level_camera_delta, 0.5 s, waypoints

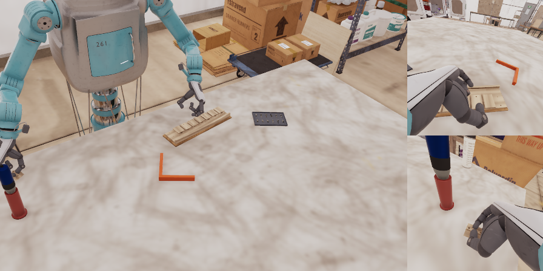R -589 1014 955, 40 90 -14, -69 20 -69, 0, tips 17 36 106, 19 54 108, 7 45 63. L -15 980 1322, -52 69 -50, -79 -17 59, 30, tips 15 -16 107, 16 -78 108, 7 -43 74. Base. Camera 1060, 4 64 77, 100 -6 0

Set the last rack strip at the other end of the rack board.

R601471554515446464501t501505498i501496498m500499500 L486474488498481544500t500500500i500500500m500500500
